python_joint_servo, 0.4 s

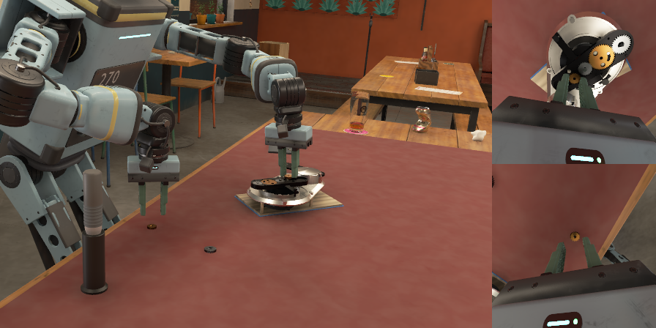R joints 90 66 -92 128 68 -77 124, 360 -284 46, 0 2 -100, -87 -50 -1, 34. L joints 106 -1 -94 53 79 -82 -43, 603 0 93, 8 8 -99, -99 15 -7, 21. Torso joints 426. Base. Camera 908 -1388 532, -28 92 -29, 95 31 6
right.servo_j([1.575, 1.152, -1.599, 2.229, 1.180, -1.336, 2.164])
right.gripper.move(0.034)
left.servo_j([1.850, -0.025, -1.648, 0.918, 1.386, -1.439, -0.751])
left.gripper.move(0.021)
torso.move(0.426)
base.move(0.000, 0.000, 0.000)

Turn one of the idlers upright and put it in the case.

right.servo_j([1.569, 1.136, -1.640, 2.209, 1.144, -1.318, 2.182])
left.servo_j([1.849, -0.025, -1.649, 0.916, 1.387, -1.438, -0.751])
left.gripper.move(0.011)
